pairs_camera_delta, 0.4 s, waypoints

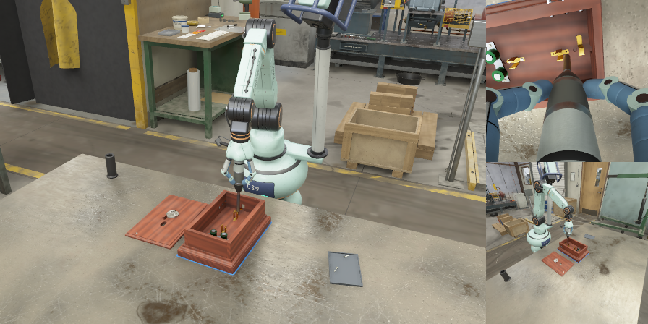R -11 60 1464, -2 89 46, 91 -18 38, 29, tips 0 -24 144, 21 13 145, -17 8 143. Base. Camera 907, 2 -89 -45

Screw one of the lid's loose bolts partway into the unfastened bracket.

position x=-3 y=+7 z=+4 rotation rx=+0.0 ry=+0.0 rz=+0.1 grip=-15 thumb thumb_x=+0 thumb_y=+16 thumb_z=-7 index index_x=-23 index_y=-15 index_z=-14 middle middle_x=+18 middle_y=-8 middle_z=-10
